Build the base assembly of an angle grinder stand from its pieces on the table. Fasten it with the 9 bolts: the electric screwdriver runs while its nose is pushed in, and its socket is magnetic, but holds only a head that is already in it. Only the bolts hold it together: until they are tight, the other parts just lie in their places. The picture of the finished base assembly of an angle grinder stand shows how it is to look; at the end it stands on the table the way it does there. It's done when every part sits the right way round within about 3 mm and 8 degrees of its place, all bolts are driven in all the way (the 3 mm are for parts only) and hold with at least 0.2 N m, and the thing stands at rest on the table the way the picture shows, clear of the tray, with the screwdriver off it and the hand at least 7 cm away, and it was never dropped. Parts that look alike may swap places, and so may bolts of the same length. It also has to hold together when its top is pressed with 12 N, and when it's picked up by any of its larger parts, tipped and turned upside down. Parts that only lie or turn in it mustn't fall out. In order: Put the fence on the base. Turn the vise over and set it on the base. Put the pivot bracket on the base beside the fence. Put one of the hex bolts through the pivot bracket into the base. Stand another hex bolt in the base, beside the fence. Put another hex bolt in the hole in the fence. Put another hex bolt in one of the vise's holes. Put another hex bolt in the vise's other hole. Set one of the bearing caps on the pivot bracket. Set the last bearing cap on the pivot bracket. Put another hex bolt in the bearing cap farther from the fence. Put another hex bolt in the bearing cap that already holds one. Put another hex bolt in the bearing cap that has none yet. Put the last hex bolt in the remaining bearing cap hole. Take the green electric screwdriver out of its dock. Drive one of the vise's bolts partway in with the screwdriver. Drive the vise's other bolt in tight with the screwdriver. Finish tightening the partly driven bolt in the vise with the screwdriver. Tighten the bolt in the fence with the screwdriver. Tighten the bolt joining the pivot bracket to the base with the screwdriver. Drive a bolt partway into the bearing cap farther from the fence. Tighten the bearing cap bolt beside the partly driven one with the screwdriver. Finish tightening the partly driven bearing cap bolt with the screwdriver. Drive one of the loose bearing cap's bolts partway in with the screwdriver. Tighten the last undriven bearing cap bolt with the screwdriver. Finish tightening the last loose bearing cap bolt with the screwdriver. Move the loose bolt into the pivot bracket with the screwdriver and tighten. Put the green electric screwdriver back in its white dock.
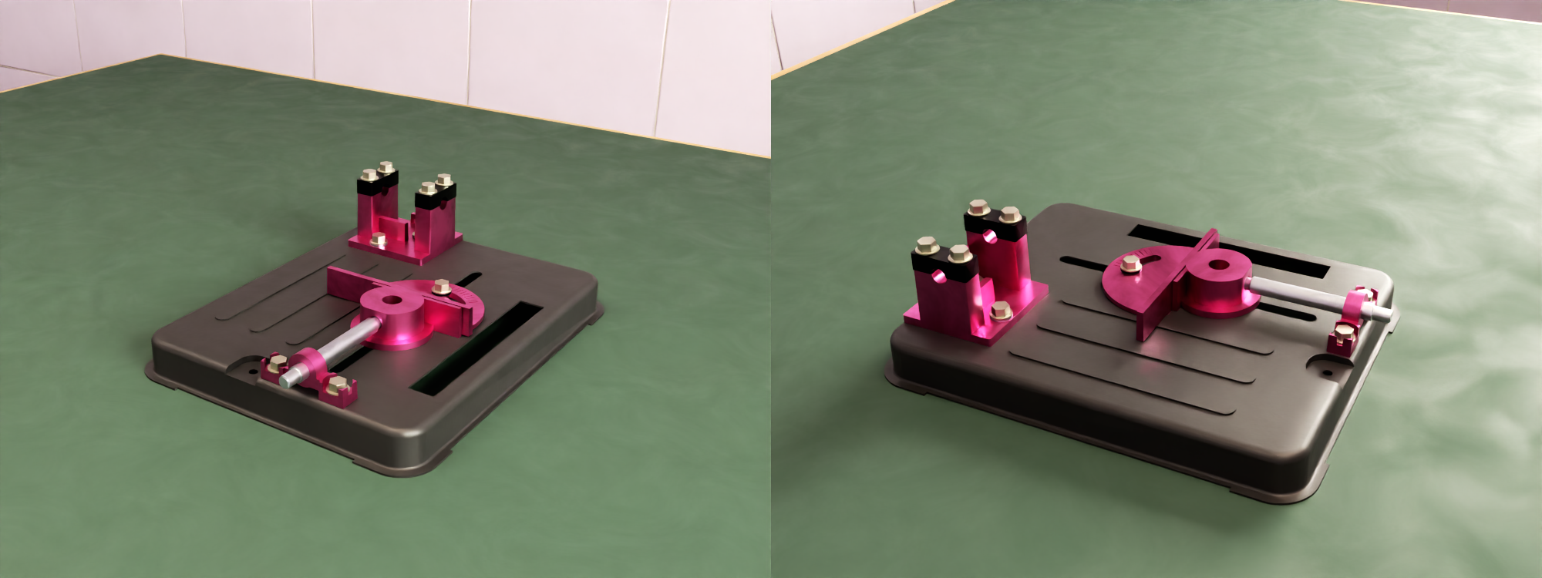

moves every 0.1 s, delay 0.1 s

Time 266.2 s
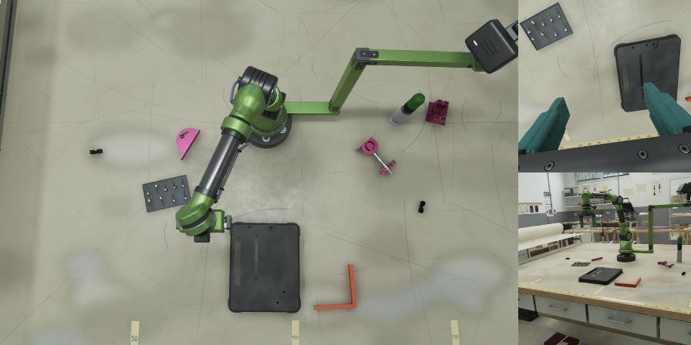C579 R469759266500600500600500500094e500712337

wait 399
R500500500500500500460
R498499505500501500460
R496498511501502500460
R491499520502503499500
R486501530502504499460
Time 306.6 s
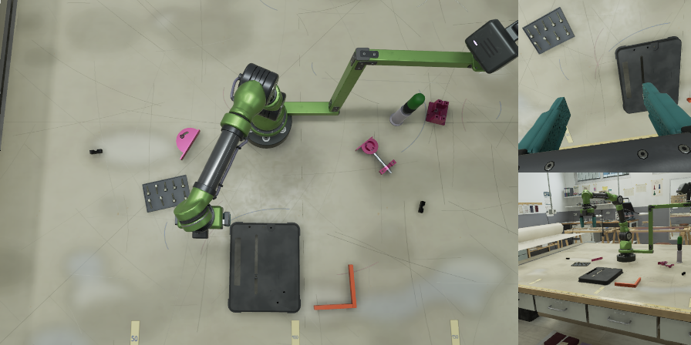C579 R467758271500600501600500498078e500711340

R482505539503506498460
R480510545503506498460
R479516546504507499463
R480520544504507499500
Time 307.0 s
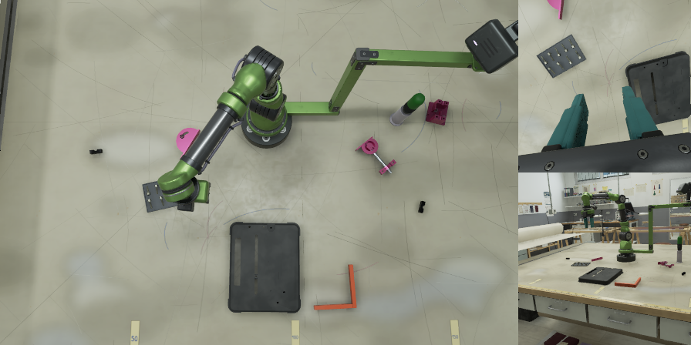C579 R460762288503600505599498490038e502710347

R481523543504507499500
R483526541504507499500
R485530540504507499500
R486532539504507499500
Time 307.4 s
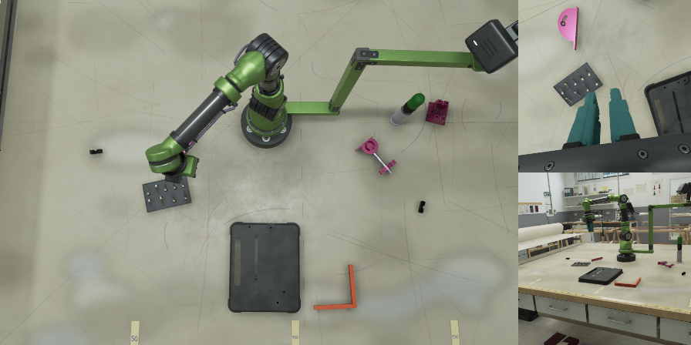C579 R452773306505599510598497479017e504710354

R488535536504507499500
R490538532504507499500
R491542529504507499500
R492545527505507500500
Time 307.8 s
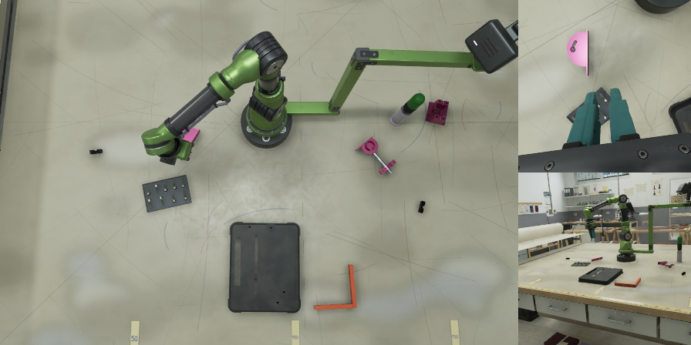C579 R446792323509598515594496467017e503710354

R494548525505507500500
R497549523504507500500
R499548519503506500500
R499546515503506500500
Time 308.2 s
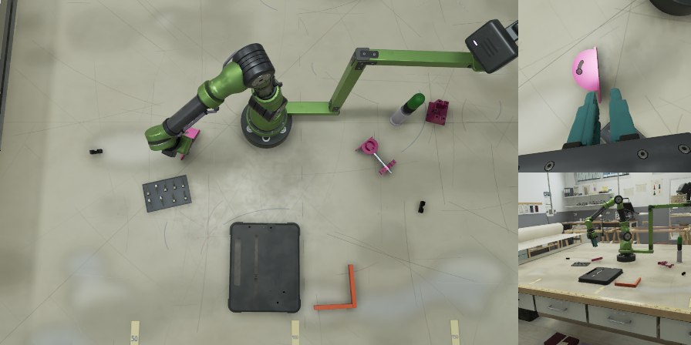C579 R445811332511597520591498458017e498710349

R499541511503505500500
R500535508503504500500
R501525505502503500500
R502516503501502500500
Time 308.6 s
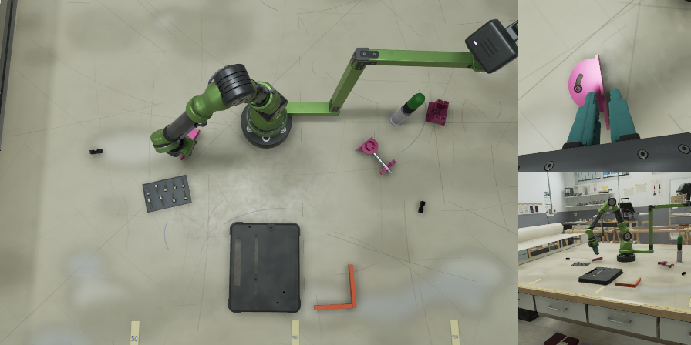C579 R445828337514596524587499452017e487714339

R501508502
hold
hold
hold
hold
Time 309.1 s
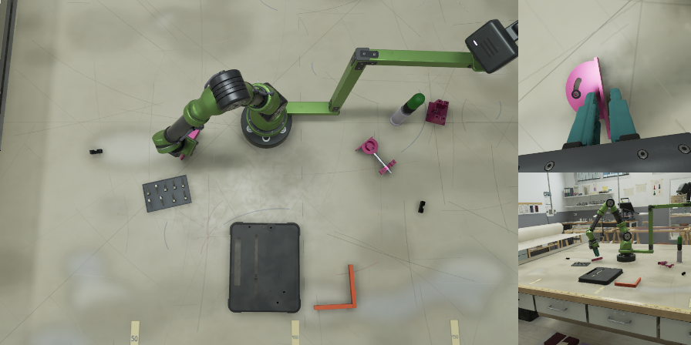C579 R445831338514596524587500451017e485715337

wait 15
R500502500
R499505501500501499500
R499509502501501498500
R500512502
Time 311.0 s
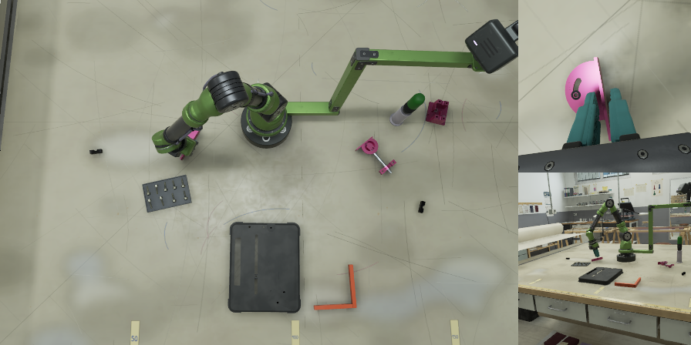C579 R445832338515596524586499450017e484716336

R500513502500500499500
R499512502
R499508501500500499500
R500504500
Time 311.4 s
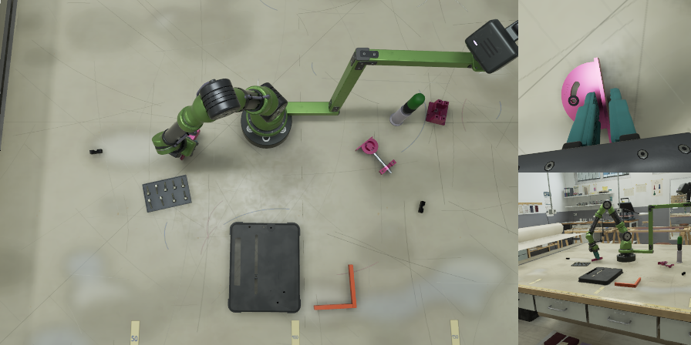C579 R445838339517595525586497450017e478719332

hold
hold
R500500500500500500483
hold
hold
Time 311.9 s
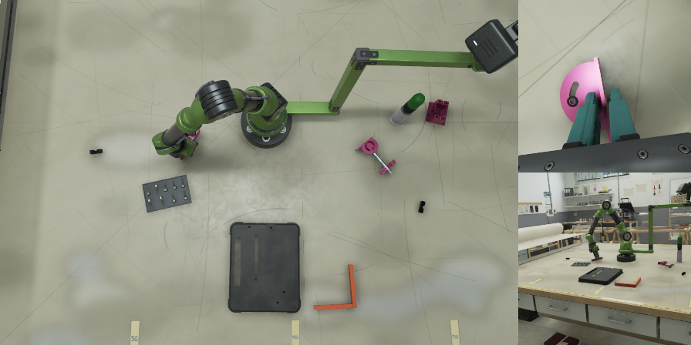C579 R445838339517595525586497450014e478719332

hold
hold
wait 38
R500497500
R501494498500499500500
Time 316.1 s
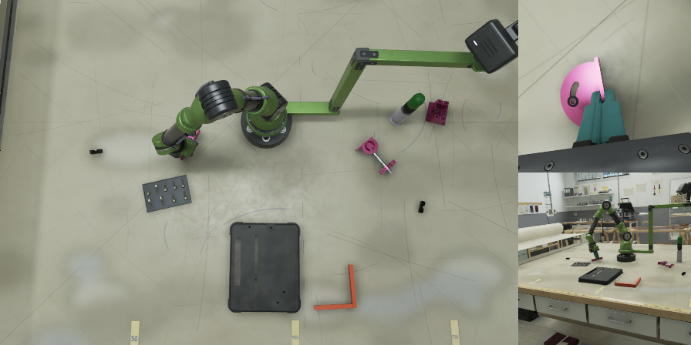C579 R445838339517595525586497450004e478719332

R503489493498495500500
R505484487497490500500
R510481476496485500500
R516481466495480500500
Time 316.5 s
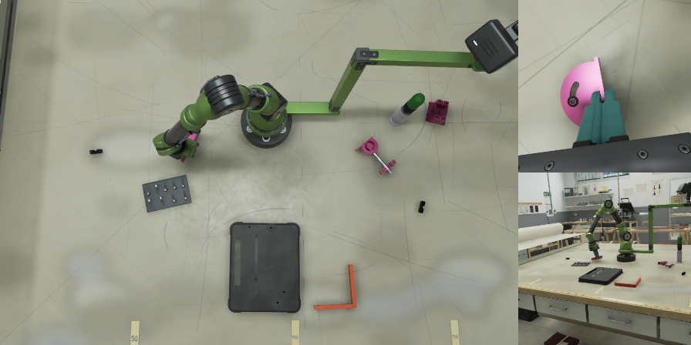C579 R446834336515596524590496457004e483717335

R521485461495476500500
R524490458495474500500
R526492456495473500500
R526492454495473500500
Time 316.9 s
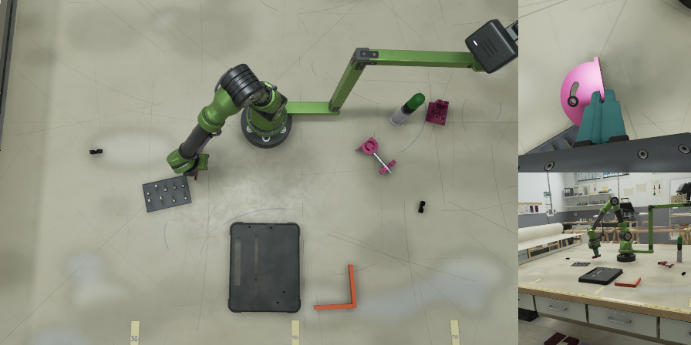C579 R456827317506598520600495496004e494713339

R525493453495472501500
R525495452496472501500
R525496452497473501500
R526497453497472502500
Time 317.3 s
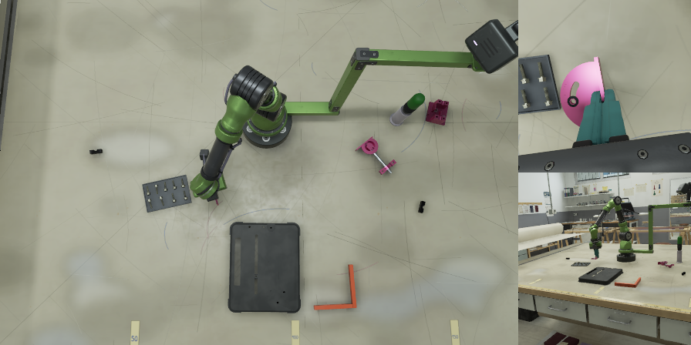C579 R466824298498599515594497533004e497713336

R527499454498472503500
R528501455499472503500
R528501455500472503500
R527500454500473503500
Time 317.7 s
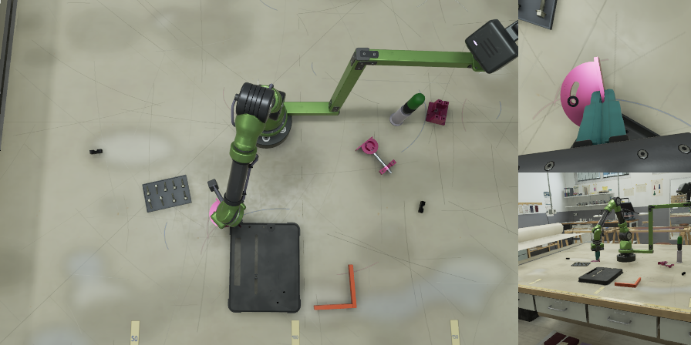C579 R480824275488599510568501574004e499716326

R527500453500473504500
R528501453501473504500
R528504455502474504500
R526507459502475504500
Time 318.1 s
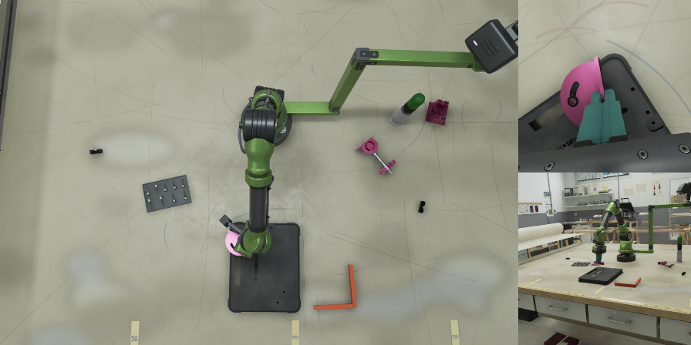C579 R490824257480598505537502593004e502721316

R521508467501479504500
R515507475501485503500
R509507484501490502500
R504506491500495501500
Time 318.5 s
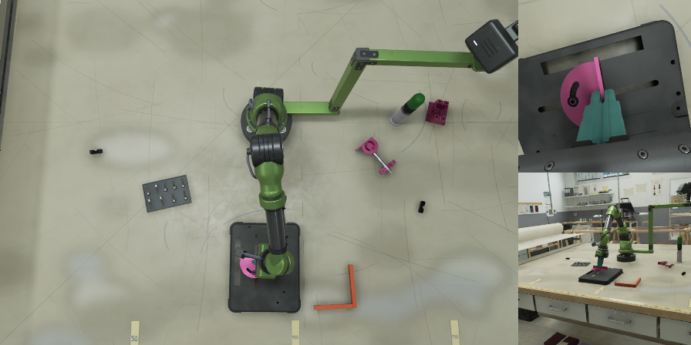C579 R500827241473596501504500600004e506729304

R501503496500498500500
hold
hold
R499500500
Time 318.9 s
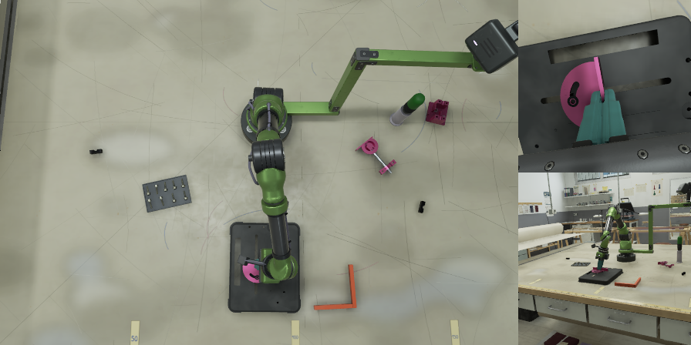C579 R501829240473596500501500600004e506730303

hold
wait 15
R500501500
R500502501
R499504501
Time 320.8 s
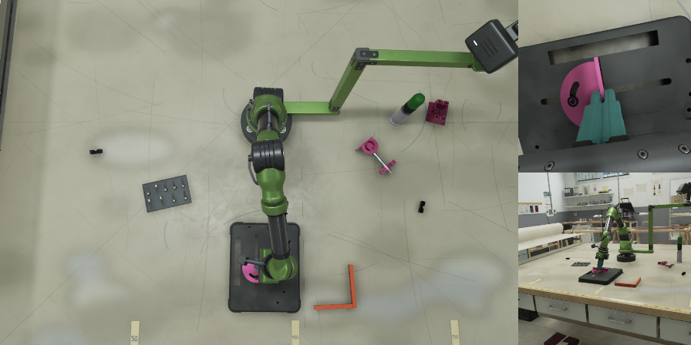C579 R501829240473596500501500600004e506730303

R499505501499500500500
R499505501
R499504500
R499504500
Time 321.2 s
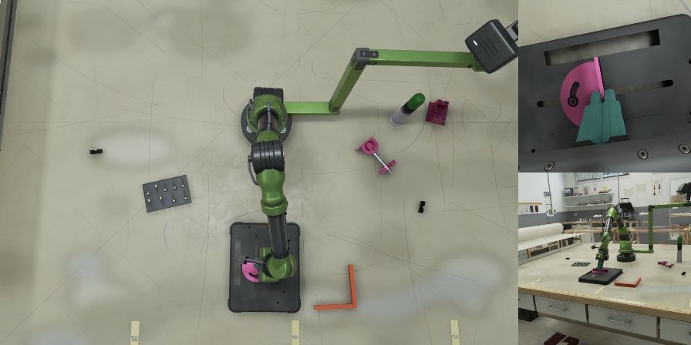C579 R500831240473596500501501600004e506730303

hold
R500501500
hold
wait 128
R500501500500499499515
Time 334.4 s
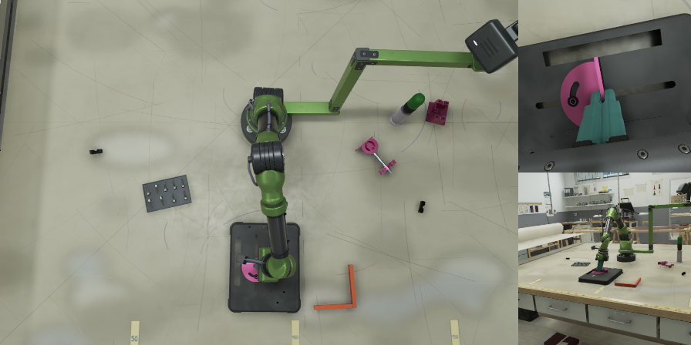C579 R500832240473596500501501600004e506731303

R500501500500499499514
R500501500500500500500
hold
hold
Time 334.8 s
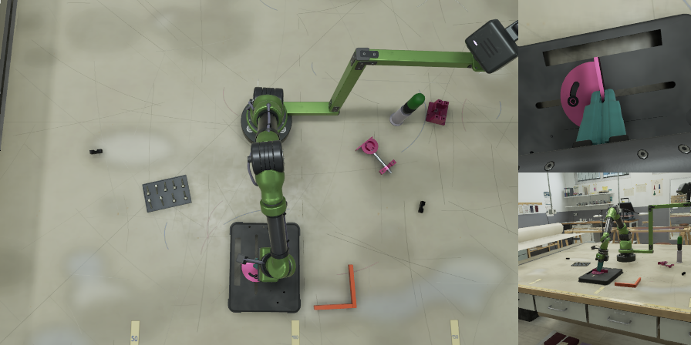C579 R500832240473596500500501600016e506731303

hold
hold
R501496500
R504492501
R510487503501502500500
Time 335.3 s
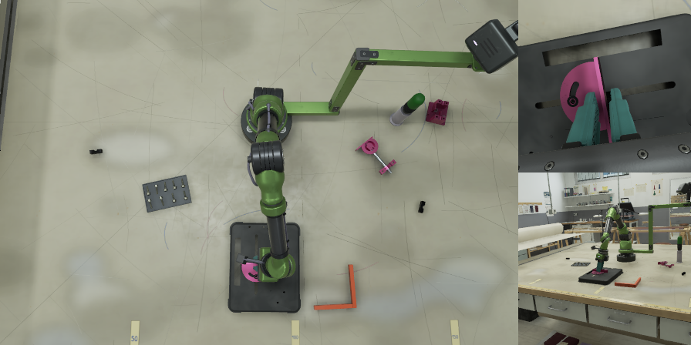C579 R500831240473596500501501600018e506730303

R517484505502504501507
R527484507502506502500
R536487510502507502500
R542491514503509503500
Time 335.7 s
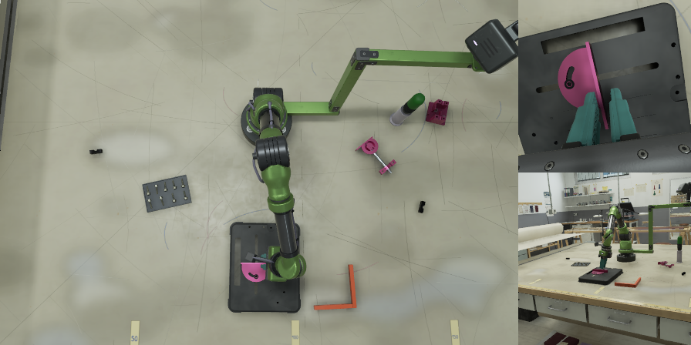C579 R510825243471596504507498600019e511728305

R546494517504510503500
R549496520504510503500
R549496521504510503500
R547496522504510504500
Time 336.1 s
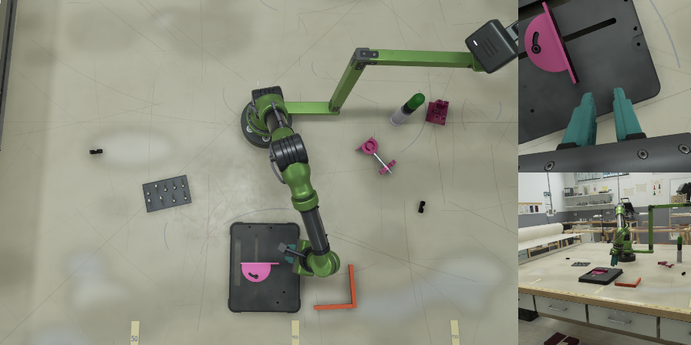C579 R531822251468594513522494597025e522730305

R546497524504510504500
R545499528503510504500
R544499531503510504500
R543499533504510505500
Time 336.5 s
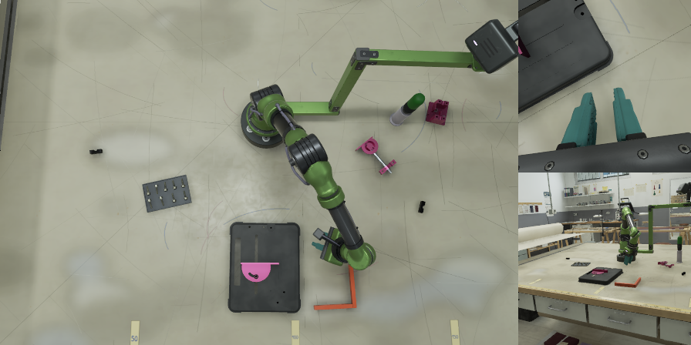C579 R548821261465591522536491593025e530733305

R541501534504509505500
R540503535503509505500
R540503537503510506500
R539502539503510506500
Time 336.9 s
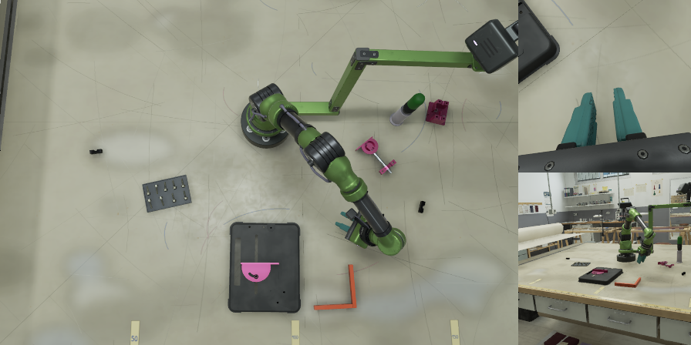C579 R567821276462587531549490586025e540736307

R538501540503509505500
R536502540503509506500
R534503541503509506500
R532504542503509506500
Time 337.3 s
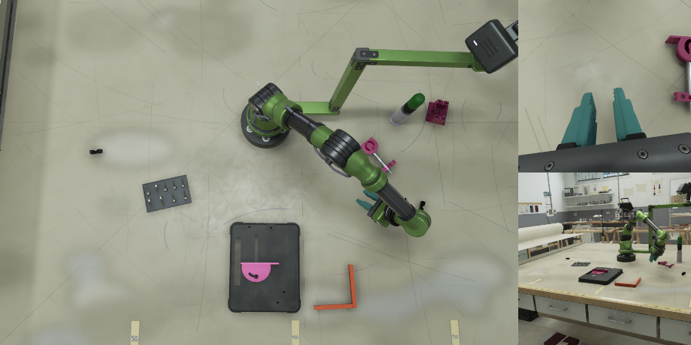C579 R586822295459581542564493577025e552742311

R531505543503508507500
R528508543502508507500
R523512541502508506500
R516513534502506505500
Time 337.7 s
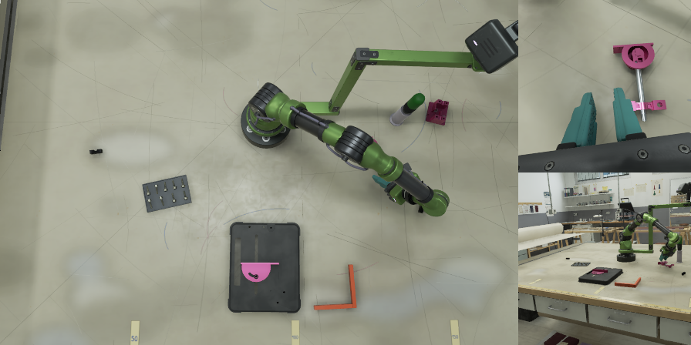C579 R597824312457576549572497569025e560747315

R510513526502505504500
R505512516501503502500
R502509509500501501500
R500505503
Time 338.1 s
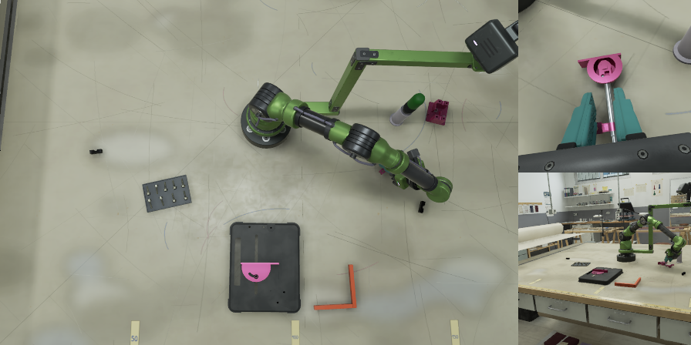C579 R602830324456571554577500563025e565751318

hold
R500500500
hold
hold
hold
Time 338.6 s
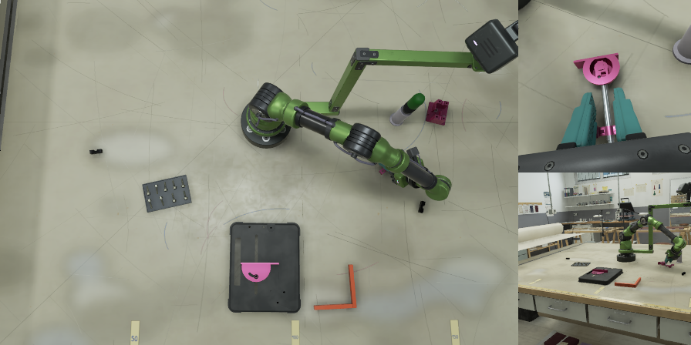C579 R602831325456572554578500563025e565751318

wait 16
R499503500501501500500
R498506500
R497508502
R497510504
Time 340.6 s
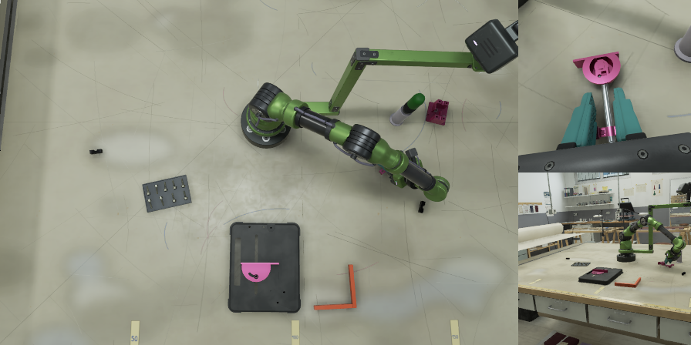C579 R602833325456571555578500562025e565752317

R497511504500501500500
R498511504
R498508502
R498504500
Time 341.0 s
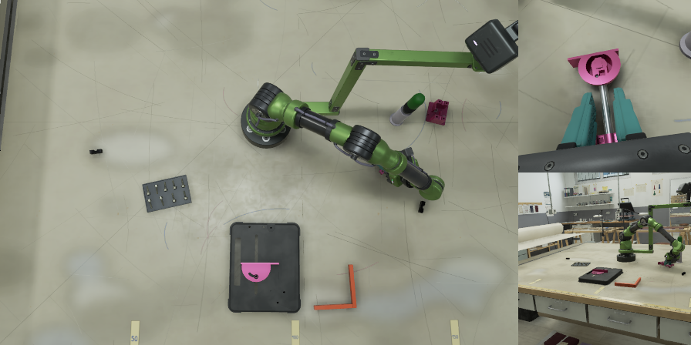C579 R601838327456571555579500562025e565753317

hold
R500500500
R500500500500500500475
hold
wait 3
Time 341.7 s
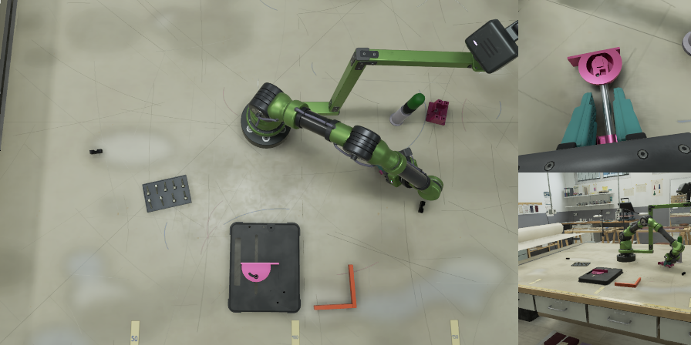C579 R600838327457571555579500562024e565753317

hold
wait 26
R500499500
R501497500
R501493499499500501500
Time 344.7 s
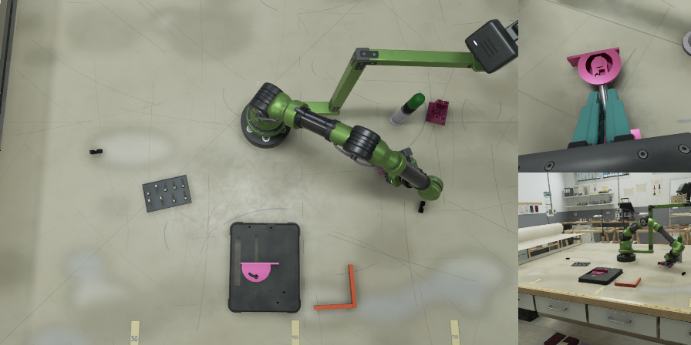C579 R600838327457571555579500562010e565753317

R500487499496501501500
R499483499491503502500e491483503
R499479498485506504500e487478504
R498478496479508505500e487474510
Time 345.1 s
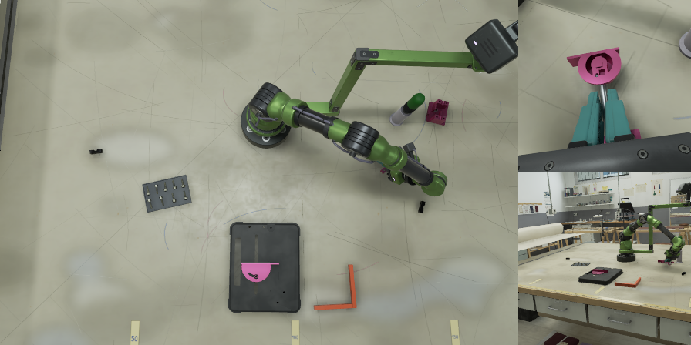C579 R600832326457575549581508559010e563749318

R497478493474510505500e486473514
R496478490471512505500e485475513
R495479486470513503500e485477512
R493481482470514502500e485479513
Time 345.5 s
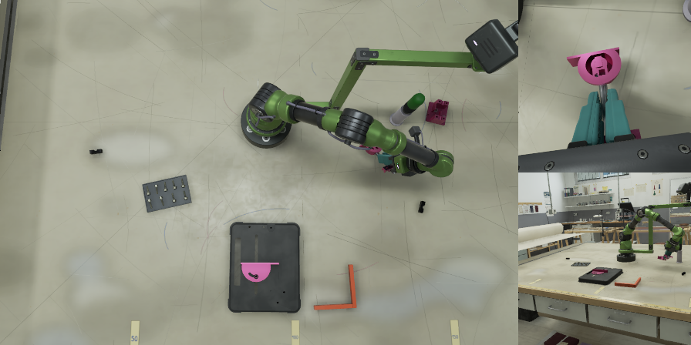C579 R598821321458589518588536532010e555735324

R491483478470515501500e485482511
R489485475470514499500e485484509
R489486471470514497500e485486508
R487487468470514496500
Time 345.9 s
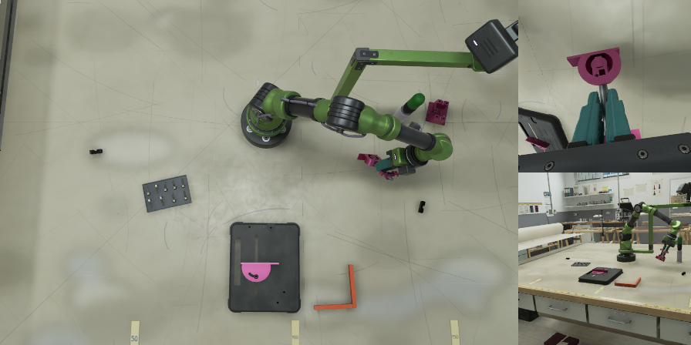C579 R595815312459591490591541498010e550729328

R483490464470514494500
R479495460471513493500e486490504
R477501458473512492500
R478508459477510492500
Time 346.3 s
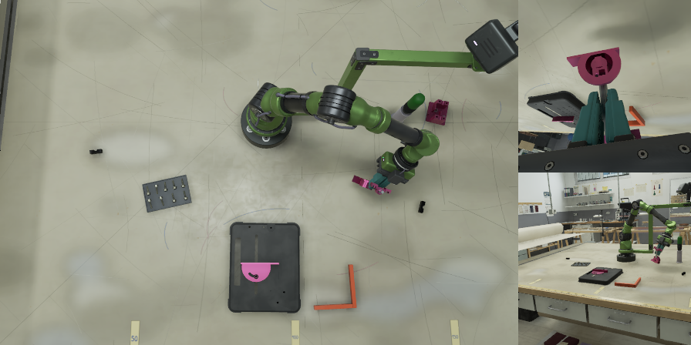C579 R585813293463581455590520462010e543723332

R479514465481508493500
R482517473486506495500
R487519482491503497500
R493517489495502498500e505507490
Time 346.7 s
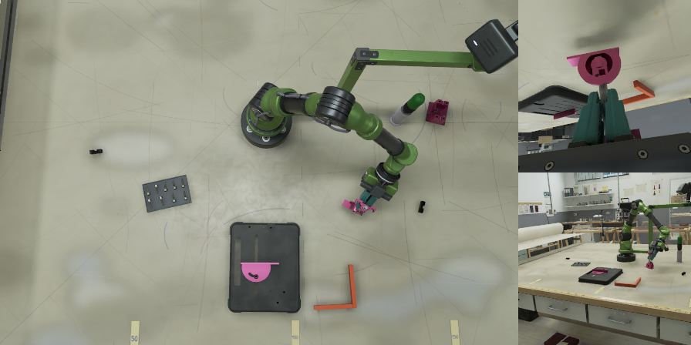C579 R578820281465572441587502452010e544724330

R497512495
R499507498
R500503499499500500500
hold
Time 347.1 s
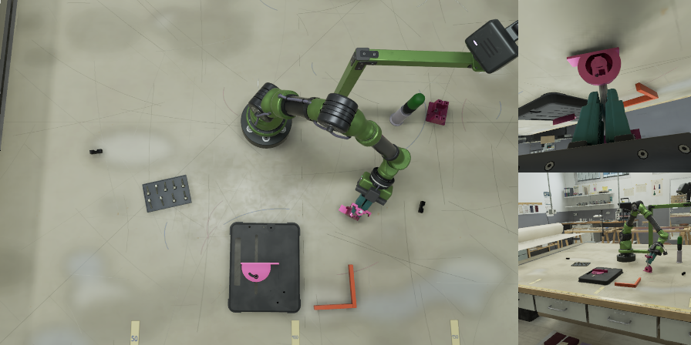C579 R577823279465572439587500451010e545726327

hold
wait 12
R501500500
R501502500499500500500
R501503501
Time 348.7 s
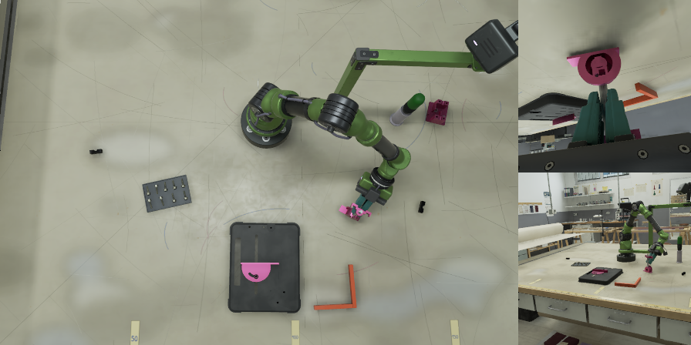C579 R577824279465571439587500451010e546726327

R501503501
hold
R500501500
hold
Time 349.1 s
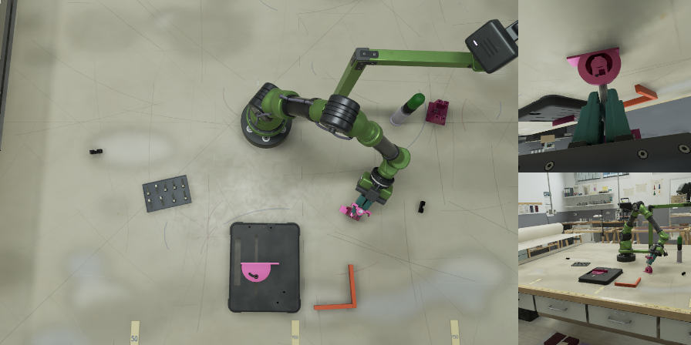C579 R577825279465571439587500451010e547727327

R500500500
hold
hold
Re502499505
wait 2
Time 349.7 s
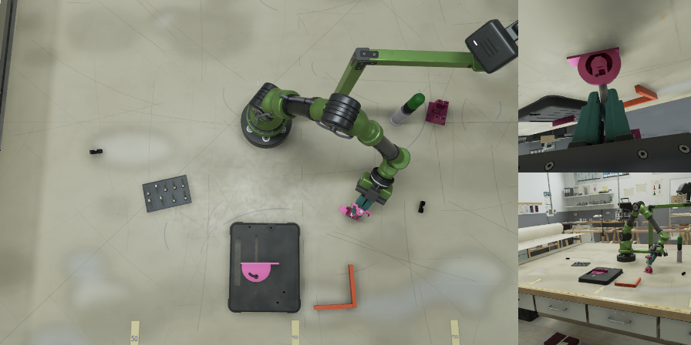C579 R577825279465571439587500451010e547727328

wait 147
R500500500500500500515
hold
hold
hold
